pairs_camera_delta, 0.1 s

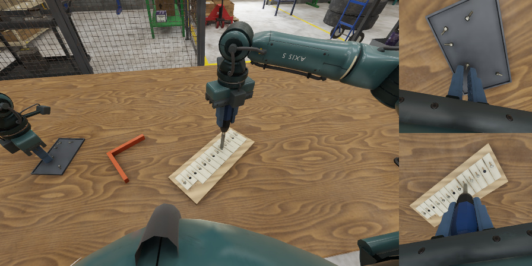R 75 -37 500, 0 70 71, 91 -30 29, 28. L -492 79 560, 0 69 72, 82 41 -40, 9. Base. Camera 478, 0 -69 -72

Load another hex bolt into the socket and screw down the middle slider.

R: position x=+0 y=-1 z=-1 rotation rx=+0.2 ry=-0.1 rz=+0.1 grip=-28 | L: position x=+0 y=+3 z=+3 grip=+1 | base forward=+0 left=+0 turn_left=+0.0
